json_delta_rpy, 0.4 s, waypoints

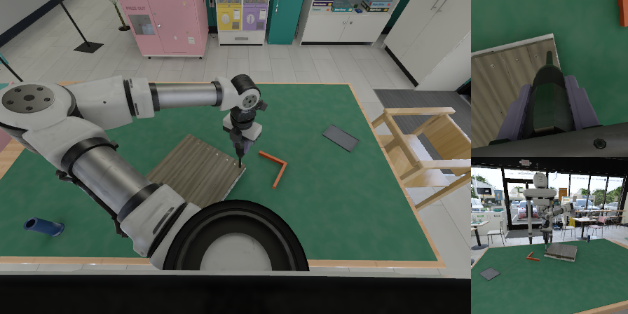R 606 -16 190, 0 1 -100, -54 -84 0, 34. Base. Camera 238 1 703, 54 0 -84, 1 -100 0

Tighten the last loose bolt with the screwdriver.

{"arm": {"position": {"x": 0.0, "y": 0.0, "z": -4.7}, "rotation": {"roll": -0.1, "pitch": -0.1, "yaw": 0.0}, "grip": 0.22}}
